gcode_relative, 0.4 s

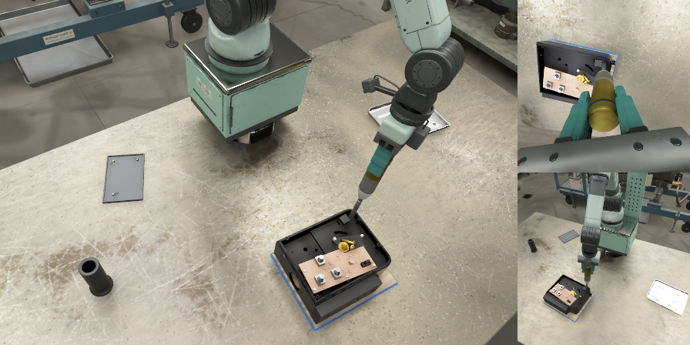R 437 19 249, 4 -11 -99, -26 96 -12, 33. Camera 662 -489 829, -46 40 -80, 57 82 8

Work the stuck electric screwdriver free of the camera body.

G91 G1 X1.2 Y4.1 Z-0.9 A-1.7 B0.3 C0.0 S0.3
